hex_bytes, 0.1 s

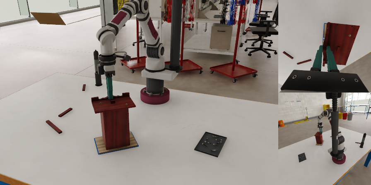R -130 444 966, 0 100 0, 30 0 -95, 12. Camera 649, -1 41 91, 100 2 0

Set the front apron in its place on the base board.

800800800800800800A80
